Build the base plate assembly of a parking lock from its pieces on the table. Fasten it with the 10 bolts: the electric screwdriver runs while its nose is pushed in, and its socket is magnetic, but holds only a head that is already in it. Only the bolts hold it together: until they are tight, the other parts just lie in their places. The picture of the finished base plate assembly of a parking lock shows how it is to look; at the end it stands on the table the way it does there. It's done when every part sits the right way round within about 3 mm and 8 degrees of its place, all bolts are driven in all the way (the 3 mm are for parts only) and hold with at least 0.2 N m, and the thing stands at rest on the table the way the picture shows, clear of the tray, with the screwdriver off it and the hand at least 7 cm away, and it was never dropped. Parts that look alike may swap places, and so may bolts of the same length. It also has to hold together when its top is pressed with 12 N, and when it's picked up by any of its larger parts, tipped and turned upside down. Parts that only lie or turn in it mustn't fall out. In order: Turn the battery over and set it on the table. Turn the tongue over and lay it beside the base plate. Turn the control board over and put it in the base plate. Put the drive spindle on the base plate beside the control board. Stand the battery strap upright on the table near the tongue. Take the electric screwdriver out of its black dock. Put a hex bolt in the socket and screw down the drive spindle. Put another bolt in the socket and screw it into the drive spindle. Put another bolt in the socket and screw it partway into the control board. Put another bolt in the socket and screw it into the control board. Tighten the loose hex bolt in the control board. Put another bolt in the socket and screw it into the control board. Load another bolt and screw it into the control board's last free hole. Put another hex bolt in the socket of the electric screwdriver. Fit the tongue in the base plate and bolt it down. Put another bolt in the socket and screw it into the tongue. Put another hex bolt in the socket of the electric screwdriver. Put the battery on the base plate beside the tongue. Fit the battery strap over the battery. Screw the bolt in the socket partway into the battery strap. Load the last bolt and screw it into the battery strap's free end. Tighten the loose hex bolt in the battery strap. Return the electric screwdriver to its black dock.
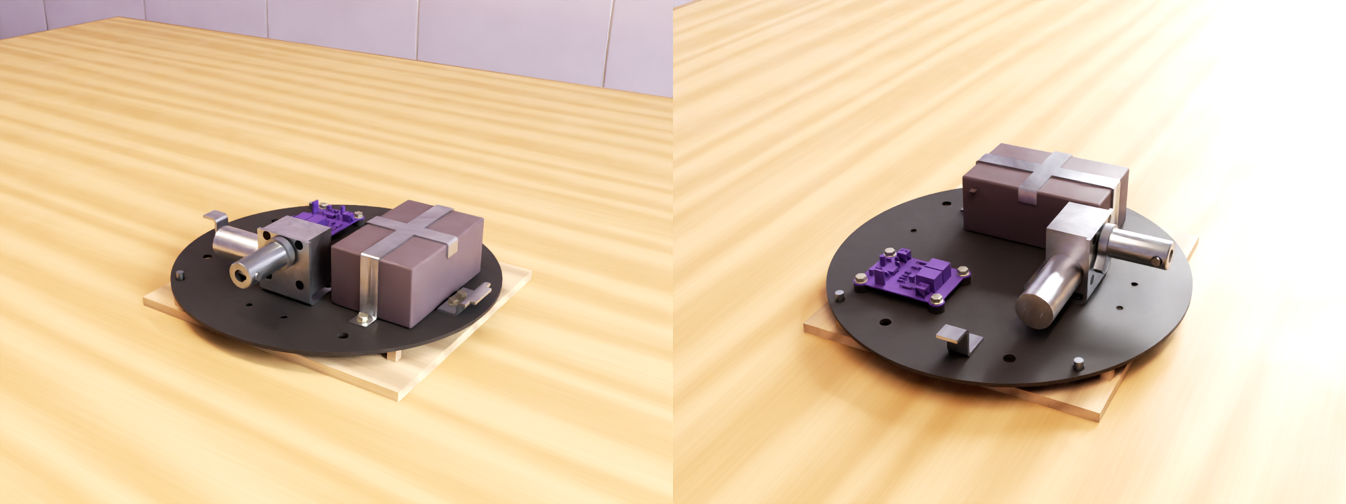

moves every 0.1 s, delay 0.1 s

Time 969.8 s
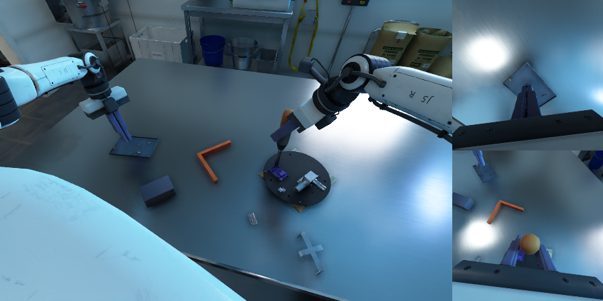C547 R536603362467587536574500567034e578532266 L409633385515598488563499577003e400547321 E533548

hold
hold
hold
hold
R499505501
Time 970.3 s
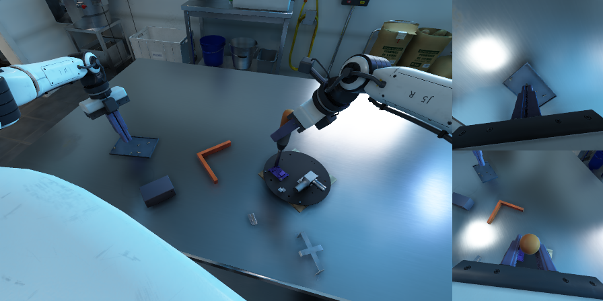C547 R536603362467587536574500567034e578532266 L409633385515598488563499577003e400547321 E533548

hold
hold
hold
hold
hold
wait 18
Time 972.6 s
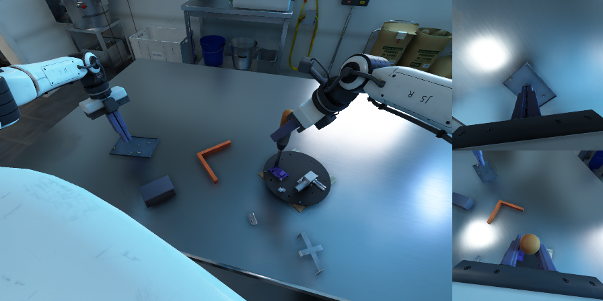C547 R536603362467587536574500567034e578532266 L409633385515598488563499577003e400547321 E533548

hold
hold
hold
hold
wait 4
L500498501
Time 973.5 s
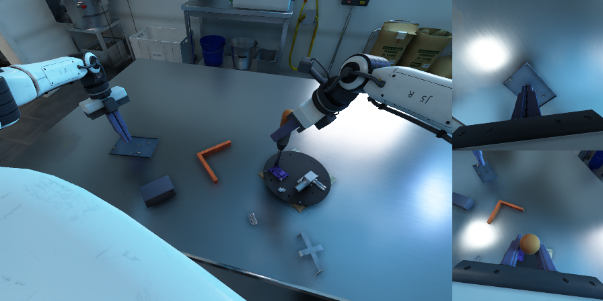C547 R536603362468587536574500567034e578532266 L409633385515598488563499577003e400547321 E533547

R500503500 L500495501
R500501500 L502490500500501499500
R500498500 L505485498500504498500
R500494500 L511484493501509497500
R500490500 L519487488501515494500
